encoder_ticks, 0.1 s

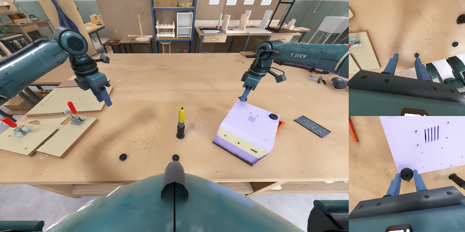R joints 107 41 -120 63 -70 79 146, 578 -345 207, 0 0 -100, -78 62 0, 33. L joints 82 52 -67 95 87 -106 10, 482 285 258, 0 -1 -100, -53 -85 1, 44. Torso joints 386. Base. Head 0 46. Camera 110 0 554, 69 0 -72, 0 -100 0
3263,2510,687,2770,1250,2951,3714,33,2983,2640,1282,3130,3037,837,2158,44,386,0,0,2048,2049,2572

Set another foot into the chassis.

3236,2512,684,2774,1243,2920,3710,29,2984,2640,1283,3129,3037,836,2158,44,386,0,0,2048,2049,2570
